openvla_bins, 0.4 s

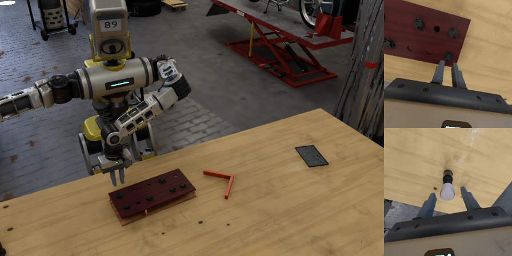R -655 252 1114, 0 83 55, -54 46 -71, 60. L -276 199 1363, 0 84 54, -87 27 -41, 19. Base. Camera 1794, 0 -84 -55

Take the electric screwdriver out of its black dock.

130 157 148 128 128 128 140 128 128 128 128 128 128 43 128 128 128
